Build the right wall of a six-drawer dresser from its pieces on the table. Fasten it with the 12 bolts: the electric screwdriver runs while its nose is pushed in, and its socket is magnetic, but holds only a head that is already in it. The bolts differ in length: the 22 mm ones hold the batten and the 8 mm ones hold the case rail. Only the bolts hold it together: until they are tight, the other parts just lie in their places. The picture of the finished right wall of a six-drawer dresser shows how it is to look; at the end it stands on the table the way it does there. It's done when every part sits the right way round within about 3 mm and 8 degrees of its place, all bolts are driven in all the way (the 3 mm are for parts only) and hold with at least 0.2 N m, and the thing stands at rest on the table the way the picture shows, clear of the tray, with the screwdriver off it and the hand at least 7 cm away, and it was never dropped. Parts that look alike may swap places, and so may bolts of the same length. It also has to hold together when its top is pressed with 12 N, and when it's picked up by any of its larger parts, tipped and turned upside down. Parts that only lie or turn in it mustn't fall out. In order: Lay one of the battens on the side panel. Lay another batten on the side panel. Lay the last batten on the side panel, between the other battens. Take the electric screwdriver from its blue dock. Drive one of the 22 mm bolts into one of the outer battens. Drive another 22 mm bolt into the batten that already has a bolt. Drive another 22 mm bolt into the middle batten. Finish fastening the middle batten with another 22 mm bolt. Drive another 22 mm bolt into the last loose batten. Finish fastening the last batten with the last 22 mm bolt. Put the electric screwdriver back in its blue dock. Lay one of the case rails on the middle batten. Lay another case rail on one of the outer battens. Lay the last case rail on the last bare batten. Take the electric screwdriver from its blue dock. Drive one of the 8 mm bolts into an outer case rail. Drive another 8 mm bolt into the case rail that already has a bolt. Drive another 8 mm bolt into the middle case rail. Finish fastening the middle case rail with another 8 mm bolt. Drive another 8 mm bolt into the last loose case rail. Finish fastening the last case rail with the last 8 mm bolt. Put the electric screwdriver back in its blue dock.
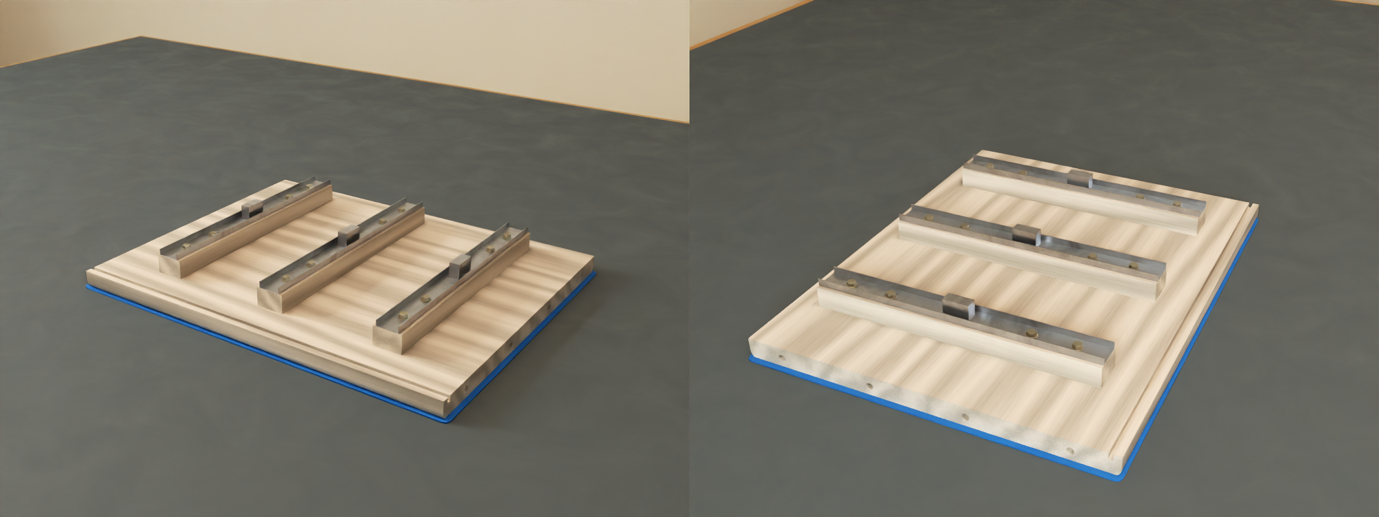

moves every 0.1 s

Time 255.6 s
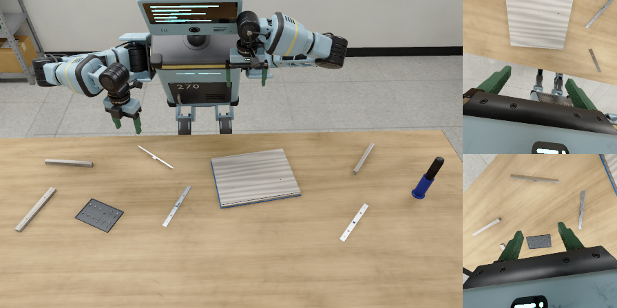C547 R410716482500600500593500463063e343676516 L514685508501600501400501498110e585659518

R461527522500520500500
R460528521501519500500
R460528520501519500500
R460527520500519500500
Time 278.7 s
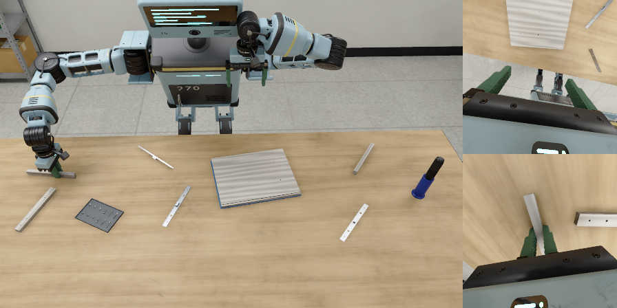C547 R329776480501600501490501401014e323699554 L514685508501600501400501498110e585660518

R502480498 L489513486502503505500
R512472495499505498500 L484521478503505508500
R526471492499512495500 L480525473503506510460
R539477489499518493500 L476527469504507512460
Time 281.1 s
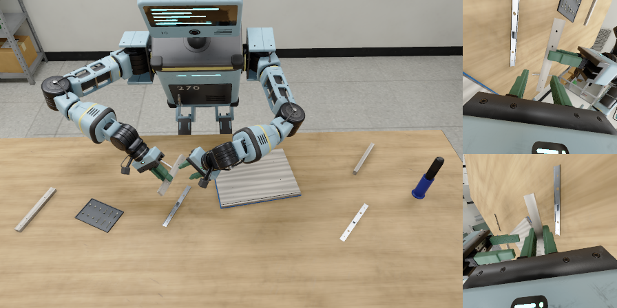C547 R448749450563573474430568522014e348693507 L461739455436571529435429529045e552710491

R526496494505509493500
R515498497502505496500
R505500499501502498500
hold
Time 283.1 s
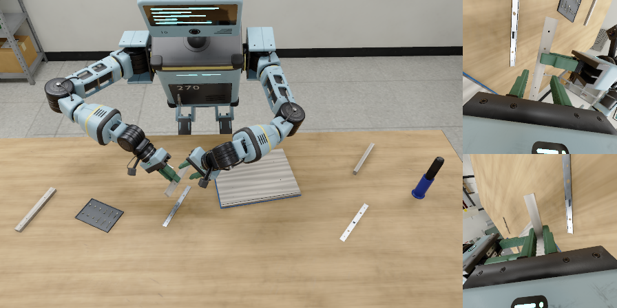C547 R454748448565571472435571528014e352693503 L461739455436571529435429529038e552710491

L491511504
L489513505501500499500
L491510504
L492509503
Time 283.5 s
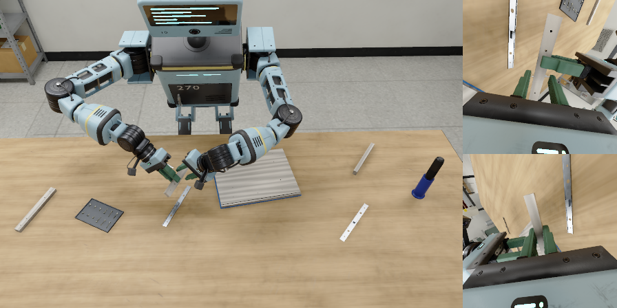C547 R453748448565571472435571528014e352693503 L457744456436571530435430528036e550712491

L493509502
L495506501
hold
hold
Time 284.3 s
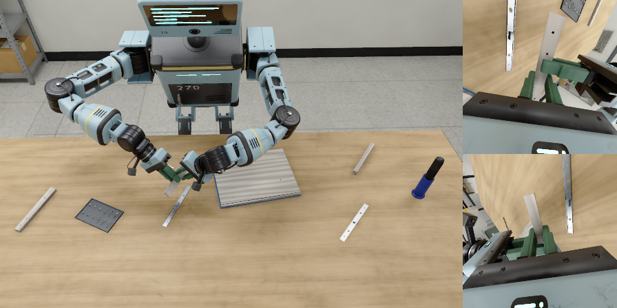C547 R454748448565571472435571528014e352693503 L455746457436571529435430528021e549714491

hold
R500500500
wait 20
R500500500500500500518
hold
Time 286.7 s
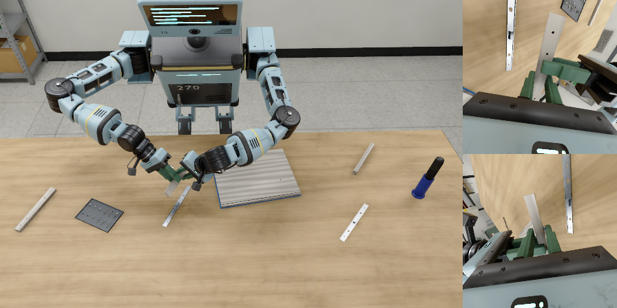C547 R454748448565571472435571528030e352693503 L455746457436571529435430528021e549714491

hold
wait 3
R496495501
R489486504
R478480509501500502500
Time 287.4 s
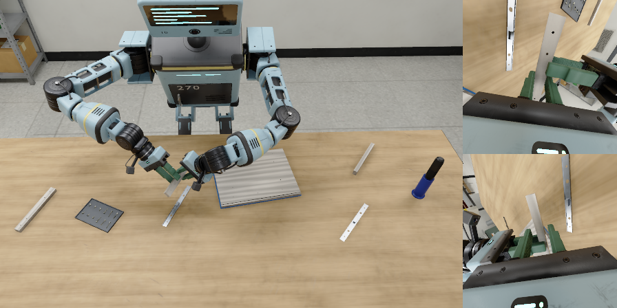C547 R452745449565571472435571528032e350692505 L455746457436571529435430528021e549714491

R467480515502500506500
R459488520504500511500 L505495498499501500500
R453498525507500516500e483486522 L513488495498502500500
R450504527509500520500 L525488498492508500500
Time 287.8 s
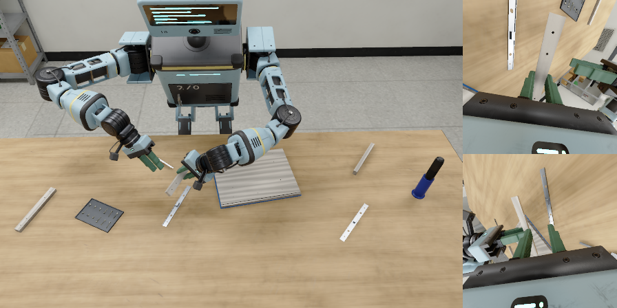C547 R434740457553581476426559532032e342687515 L457744456436572529435430530021e550712492

R450504528510500522500 L538497506483519500500
R448506530511500522500 L547507513476529499500
R448503530510500522500 L549508516472533499500
R450503528509500521500 L549510517472535498500
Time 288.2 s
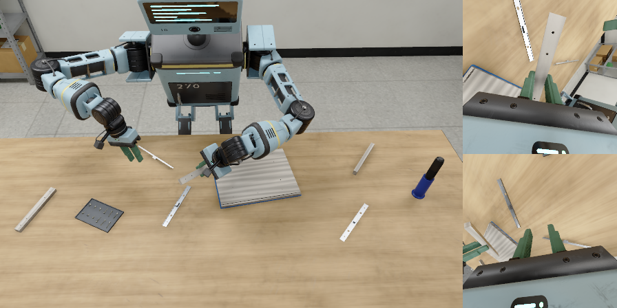C547 R412742470525596489412528539032e336683522 L476745461447581525454448572021e564711496

R457502524508500519500e495494511 L549511517474536497500e537498514
R465502519507500516500 L550512517476538497500
R475502514506500512500 L549512518478539496500
R485501508504500508500 L547509518479539496500
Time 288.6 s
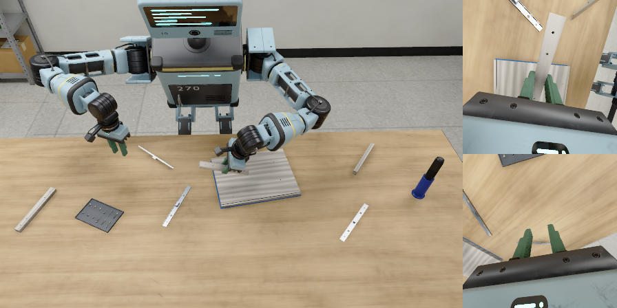C547 R397742478503600498408504540032e334682527 L497750468463591518502481598021e579711504

R493502504 L547513518481540495500e530495523
L548513517483541494500
R500500500 L549513517484541493500
L548513517486542492500
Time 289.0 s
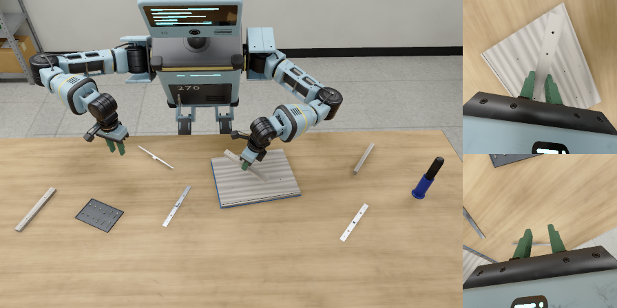C547 R395743479500600500408500540032e334682527 L518756476479597510558504581021e592709514

L548512516488542491500
L546510515491540491500
L542510514492537491500e520492527
L531511511494528493500
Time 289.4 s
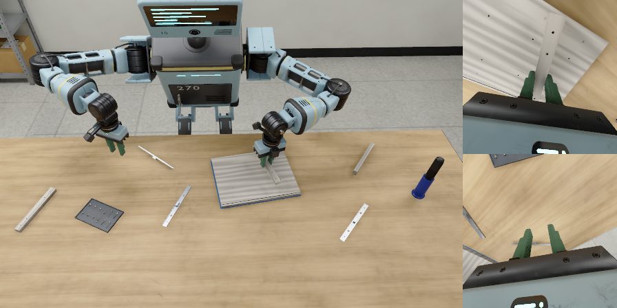C547 R395743479500600500408500540032e334682527 L538761482496600502594503534021e602707526

L519512506497517496500
L508511503499507498500
hold
hold
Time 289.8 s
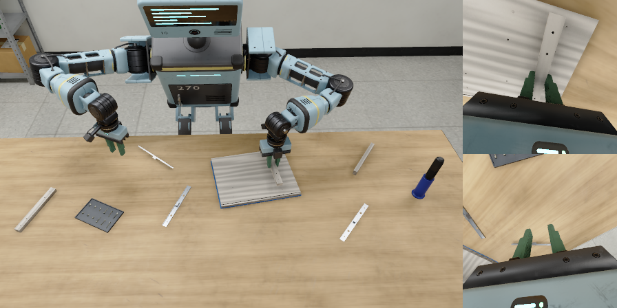C547 R395743479500600500408500540032e334682526 L543765484500600499598500519021e604708530

L500500500500500500500
hold
hold
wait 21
L505505501
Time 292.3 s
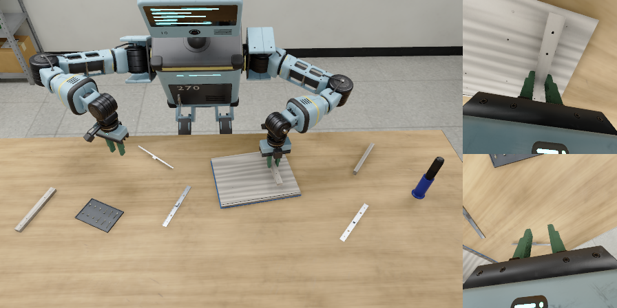C547 R395743479500600500408500540032e334682526 L543765484500600499598500519021e604708530

L511511502
L513513502
L510511502499500500500
L506509501
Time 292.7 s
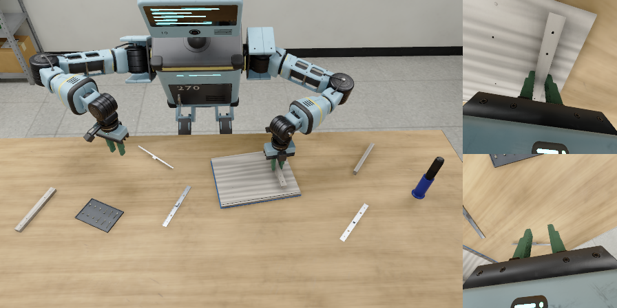C547 R395743479500600500408500540032e334682526 L548770485500600499598500519021e606708534

L503507500
L501505500
L500505500
hold
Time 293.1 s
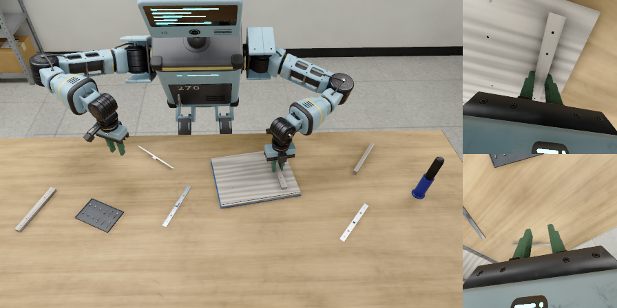C547 R395743480500600500408500540032e334682526 L548772485500600499598500519021e606709535

hold
hold
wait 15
L500501499500500500520
hold
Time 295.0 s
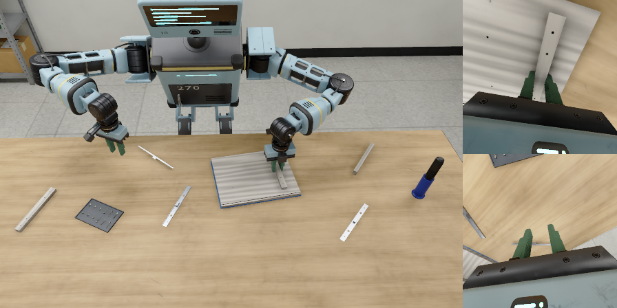C547 R395743480500600500408500540032e334682526 L548772484500600498598500519028e606709535

hold
hold
hold
hold
L500495501
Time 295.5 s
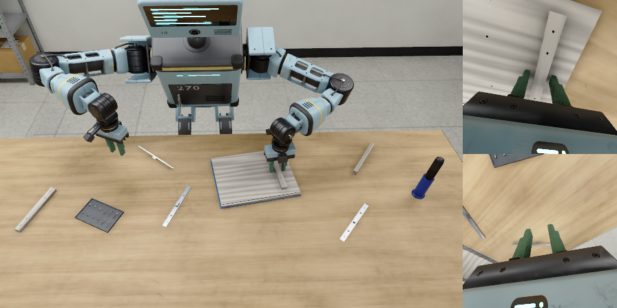C547 R395743479500600500408500540032e334682526 L548772484500600499598500519041e606709535

L500487501
L501479501
L501473500
L500475499
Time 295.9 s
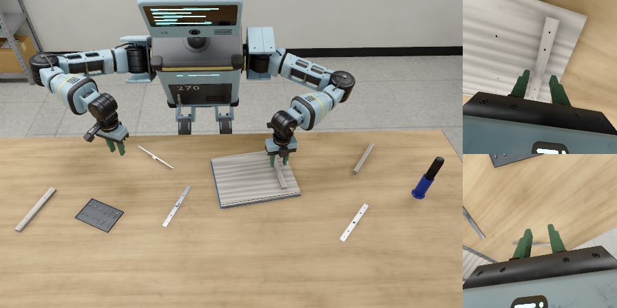C547 R395743479500600500408500540032e334682526 L549763485500600498598500519041e607707535

L499482499
L499490500
hold
hold
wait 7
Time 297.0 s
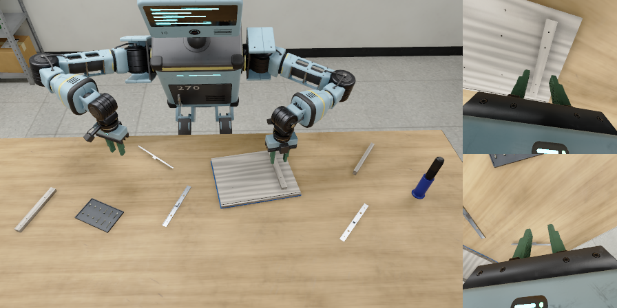C547 R395743479500600500408500540032e334682526 L548759484500600498598500519041e607705535

hold
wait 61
R495501497500499500512
R485503492
R472506486
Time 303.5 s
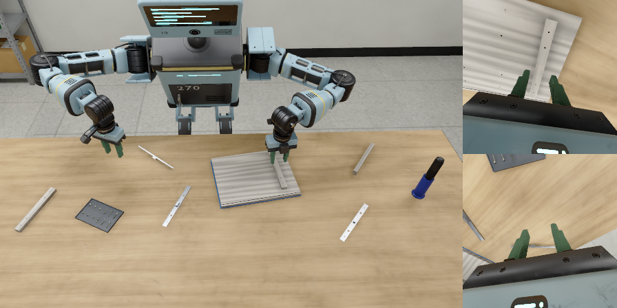C547 R391743477500600500408500539044e334683528 L548759484500600498598500519041e607705535

R462509480500499500500
R456512476
R455513475500498500500e496505508
R454513475 Le500497499
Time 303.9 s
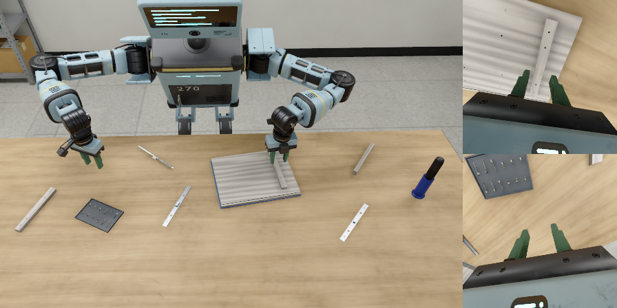C547 R372749467501600501407500537044e331686532 L548759485500600499598500519041e607706535

R454511475499499501500
R454511476499499501500
R453513476500498500500
R454512474
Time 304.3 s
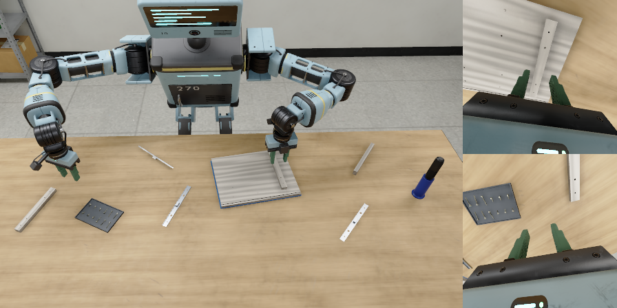C547 R352754456501600500407501535044e331688531 L548759484500600498598500519041e607704535

R454512474499498501500
R454512474
R454512473499499500500
R457513474500499500500
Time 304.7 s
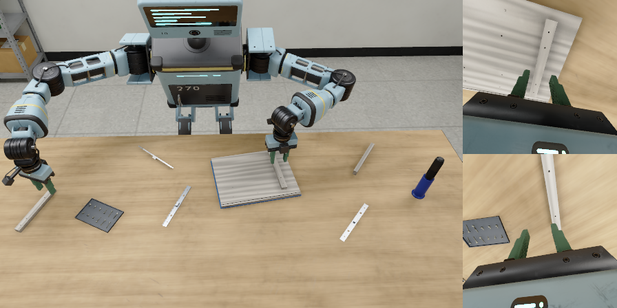C547 R332759445501600500406501534044e335690523 L548759485500600498598500519041e607704535

R463512477500498501500
R472512482
R484514490
R493514495
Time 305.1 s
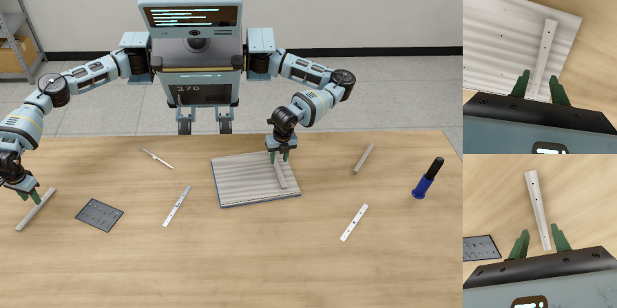C547 R321765439501600500405500532044e342695513 L548759484500600498598500519041e607704535

R498507498
hold
hold
hold
hold
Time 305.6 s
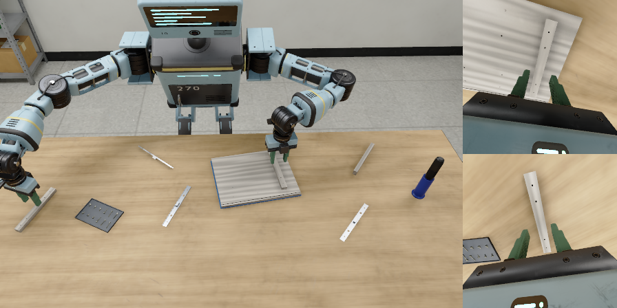C547 R321766439500600500405500532044e343696513 L548759484500600498598500519041e607704535

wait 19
R499503500500500500490
R499511500
R499518501500501500500
R499520501
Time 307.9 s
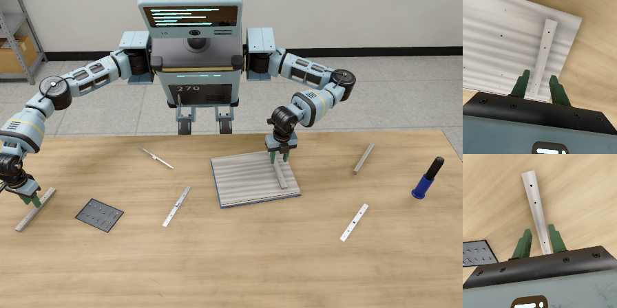C547 R321770439500600500406500533034e343698512 L548759484500600498598500519041e607704535

R499517500499501500500
R500513500
R500510500
R500509500
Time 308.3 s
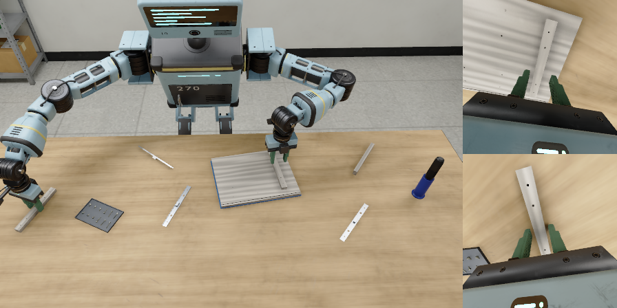C547 R321776439500600499406500534034e344701511 L548759484500600498598500519041e607704535

R501507500
R500504500
hold
hold
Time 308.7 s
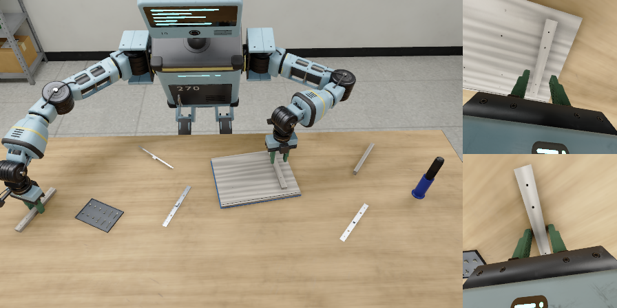C547 R321778439500600499406500534034e344702511 L548759484500600498598500519041e607704535

R500500500500500500466
hold
hold
hold
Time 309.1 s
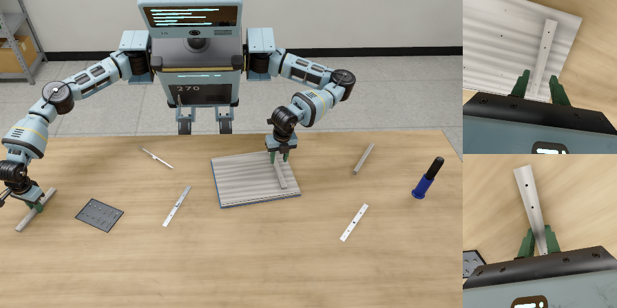C547 R321778439500600499406500534021e344702511 L548759484500600498598500519041e607704535

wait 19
L500499500
R500492500 L500495500
R499482500 L500489500
R499471500 L500486501
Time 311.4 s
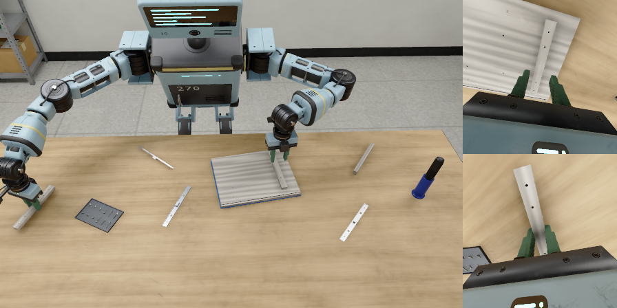C547 R320773439500600499406500534021e343700512 L548756484500600498598500519041e607704535

R500464500e497480503 L500488501
R501462501 L500493501e500497500
R501465501 L500498500
R500474501
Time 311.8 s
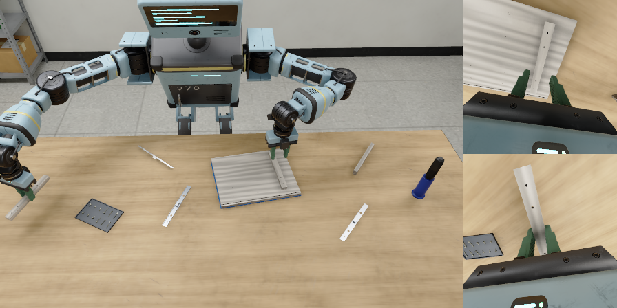C547 R321758439500600499406500534021e341693514 L548753485500600498598500519041e607703535

R501479499
R500490500501500500500
R500496500
hold
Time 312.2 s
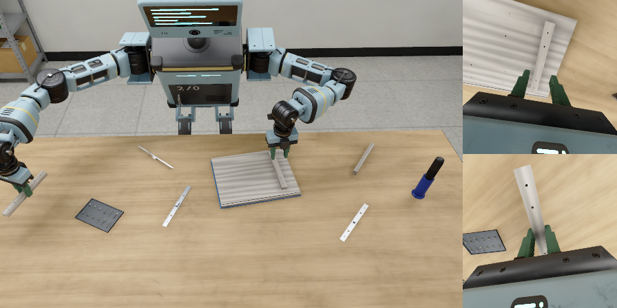C547 R321753439500600500406500534021e341691514 L548753485500600498598500519041e607703535

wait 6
B500501500
B500505500
B500510500
B500515500
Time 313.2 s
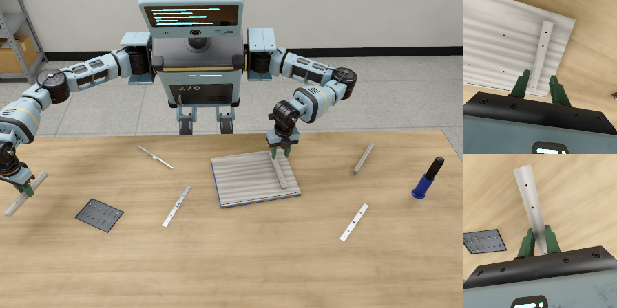C547 R322754439500600500406500534021e344691514 L550753485500600498598500519041e609703535

B500519500
B500523500
B500527500
B499531501
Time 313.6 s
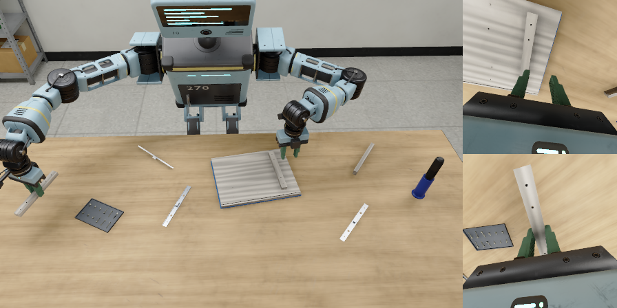C547 R332754440500600500406500534021e353691514 L560753485500600498598500519041e619703535

B499534501
B500535500
B500536500
B500537500
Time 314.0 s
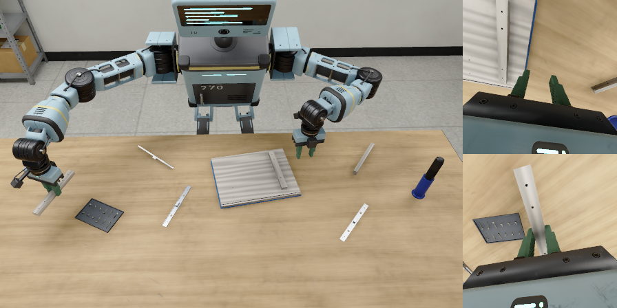C547 R348753440500600500406500533021e368691515 L575753486500600498598500519041e634703536

B500538500
R501499500 B499537500
B499536501
B500533501
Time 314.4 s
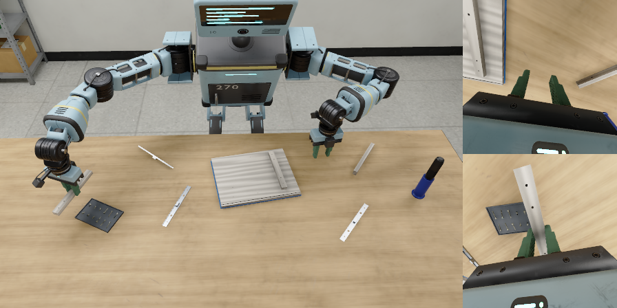C547 R364753441500600500406500533021e385691516 L591753487500600498598500519041e650703537

B500531500
B500528500
B500525500
B500520500
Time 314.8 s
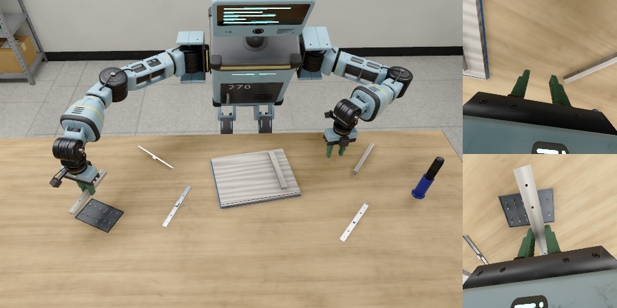C547 R377753441500600500406500533021e397691516 L604753487500600498598500519041e662703538

B500516500
B500512500
B500507500
hold
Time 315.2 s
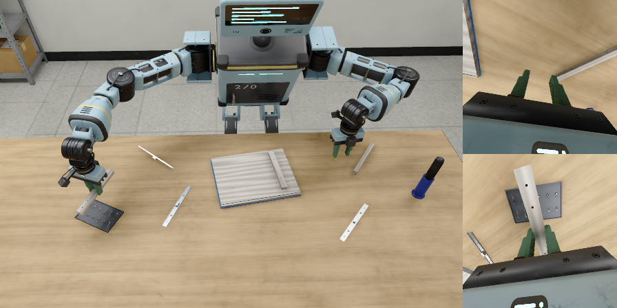C547 R382753441500600500406500533021e402691516 L609753488500600498598500519041e668703538

hold
hold
hold
hold
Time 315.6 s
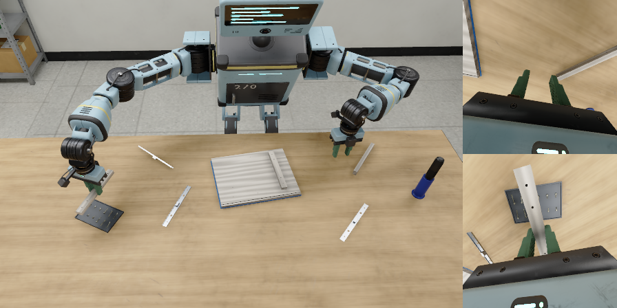C547 R382754441500600500406500533021e402691516 L609753488500600498598500519041e668703538

hold
hold
hold
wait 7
R504499501
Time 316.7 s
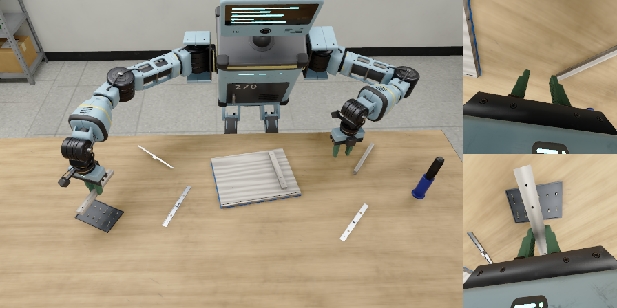C547 R382754441500600500406500533021e402691516 L609753488500600498598500519041e668703538

R515498504500498500500
R527497508500496500500
R539498512500494500500
R547499514500494499500
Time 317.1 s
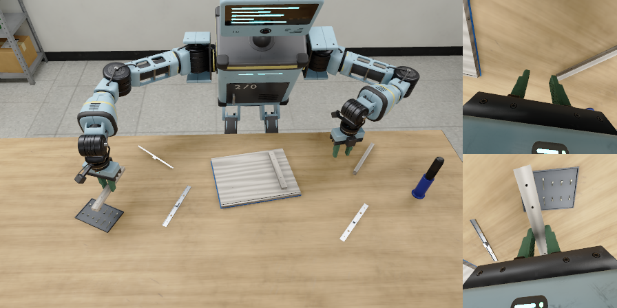C547 R395753445500600499404500527021e398689522 L609753488500600498598500519041e668703538

R551500515500494499500
R552501514500493499500
R550502513501493500500e500496502
R550502513501493500500
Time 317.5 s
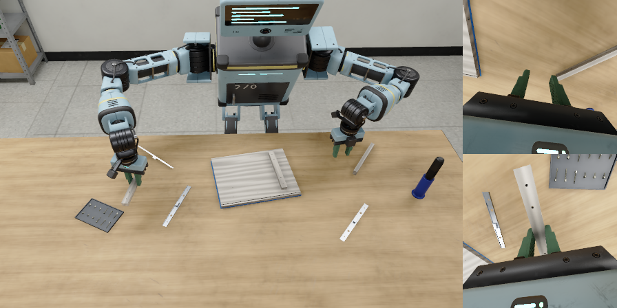C547 R417753451500600500401500517021e396688526 L609753488500600499598500519041e668703538

R551501513500493499500
R551502515500493499500
R550504516501493500500e506496491
R550505516501493500500
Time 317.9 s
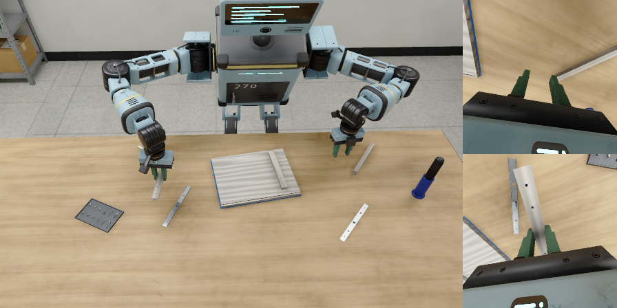C547 R439754458500600500400500507021e398687523 L609753488500600498598500519041e668702538

R550506515500493499500
R549508516500493499500e512498484
R547506514500493500500 Le500504499
R548507514500493500500e519497479
